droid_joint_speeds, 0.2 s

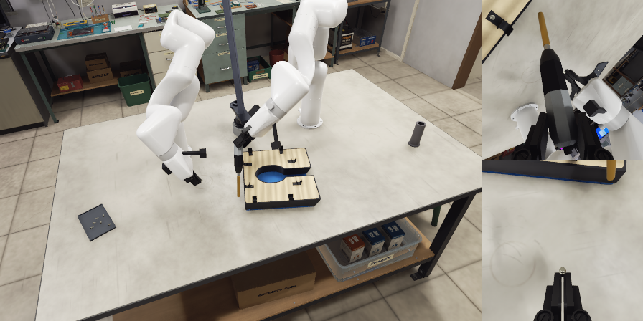R joints -72 -36 60 157 63 68 -138, 364 -309 103, 8 43 -90, 98 -18 0, 2. L joints 24 5 19 119 56 44 34, 399 -122 249, -13 -69 -71, 53 -65 54, 31. Camera 1276 -384 923, -74 21 -64, 32 95 -6

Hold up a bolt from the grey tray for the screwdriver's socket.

[0.05, -0.06, 0.03, 0.02, 0.09, 0.04, 0.04, 1.00, 0.00, 0.00, 0.00, 0.00, 0.00, 0.00, 0.00, 1.00]
